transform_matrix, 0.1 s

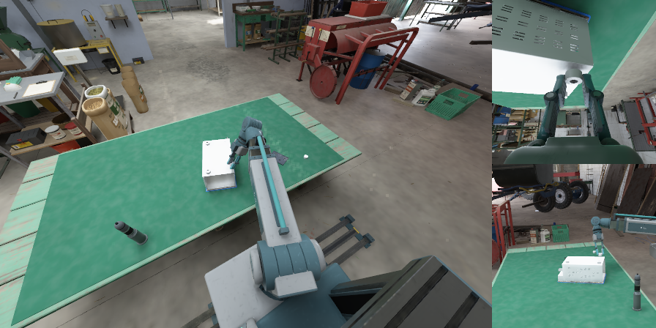R 538 -59 165, -1 50 -87, -100 -1 0, 25. Base. Head -28 50. Camera 23 133 806, 57 -31 -76, -47 -88 0
matrix: 0.003 -1.000 -0.006 0.538 -0.865 -0.006 0.501 -0.059 -0.501 0.003 -0.865 0.165; gripper: 0.025
base: 0.000 0.000 0.000
head: -0.493 0.865

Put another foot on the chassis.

matrix: 0.003 -1.000 -0.006 0.540 -0.865 -0.006 0.501 -0.047 -0.501 0.003 -0.865 0.163; gripper: 0.018
